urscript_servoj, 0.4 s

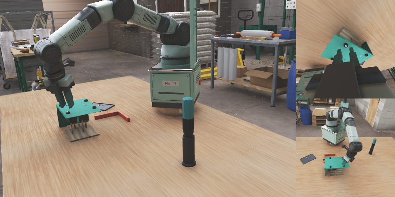R joints -64 64 -10 58 -2 74 -34, 334 445 163, 2 -32 -95, 100 5 0, 26. Camera -294 1335 479, 30 -91 -29, -95 -30 -5
servoj([-1.1099, 1.1094, -0.1776, 1.0180, -0.0321, 1.2895, -0.5957])
rq_move(186)

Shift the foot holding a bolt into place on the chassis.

servoj([-1.0431, 0.9690, -0.1305, 1.2665, 0.0873, 0.9829, -0.5362])
